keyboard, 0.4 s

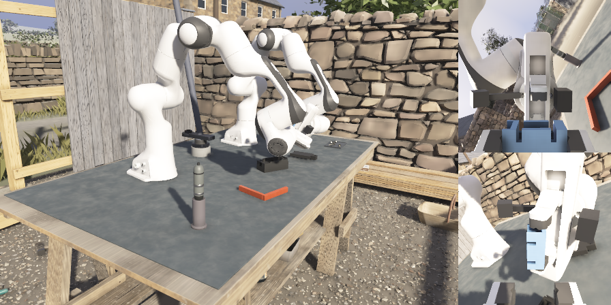R 258 279 1410, 31 -5 95, 86 44 -26, 28. L 286 274 1470, -65 -13 -75, -41 89 20, 42. Camera 490, 0 27 96, 100 -2 0

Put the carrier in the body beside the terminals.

R> d1 w2 L> x5
